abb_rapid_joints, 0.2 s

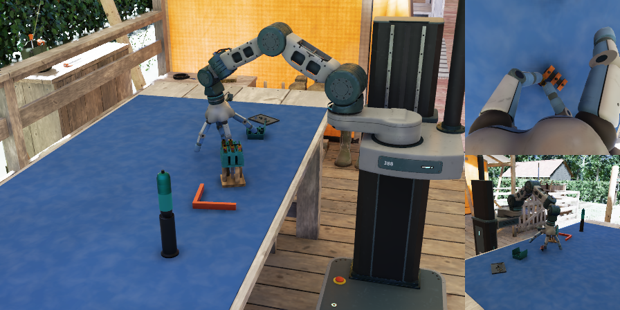R joints 92 6 54 73 14 60 -145, -52 -602 47, -10 15 -98, 82 58 0, 8, tips 0 -13 157, 113 0 146, 0 14 157, -113 0 147. Torso joints 570. Base. Camera 1767 15 823, -87 -28 -40, -30 95 -3
MoveAbsJ [91.8,5.5,53.9,73.3,14.0,59.9,-144.5], vmax, fine, tool0;
g_MoveTo 8.2;
Set_thumb [0.0,-13.3,157.5];
Set_index [113.5,0.0,146.3];
Set_middle [0.0,13.8,157.1];
Set_ring [-112.8,0.0,147.1];
Set_torso [570.3];
Set_base [0.0,0.0,0.0];

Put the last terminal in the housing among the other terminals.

MoveAbsJ [91.6,7.0,52.3,76.0,10.0,57.1,-142.2], vmax, fine, tool0;
g_MoveTo 0.0;
Set_thumb [0.0,-11.0,156.3];
Set_index [113.6,0.0,146.2];
Set_middle [0.0,10.6,155.8];
Set_ring [-113.8,0.0,146.1];
Set_base [-0.1,0.0,0.0];
